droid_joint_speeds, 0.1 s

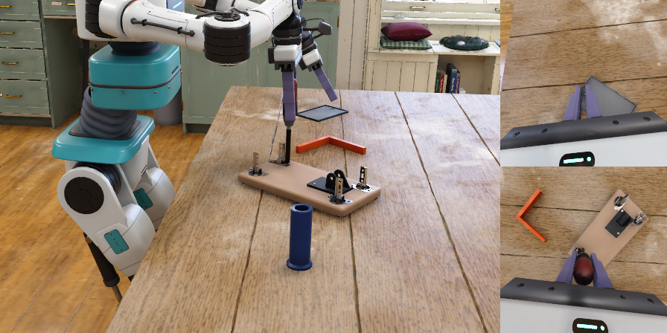R joints 85 32 -82 108 -97 96 80, 436 -106 157, 8 0 -100, -9 -100 0, 33. L joints 46 73 -60 93 -116 51 -152, 547 463 47, 50 2 -87, 6 -100 1, 11. Torso joints 339. Base. Camera 485 -1640 619, -9 93 -36, 100 10 1

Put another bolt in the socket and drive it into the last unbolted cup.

[0.01, 0.01, 0.01, 0.01, 0.01, 0.01, 0.00, 1.00, 0.00, 0.01, 0.00, 0.01, 0.00, 0.00, 0.00, 0.92, 0.000, 0.000, 0.000, 0.00]
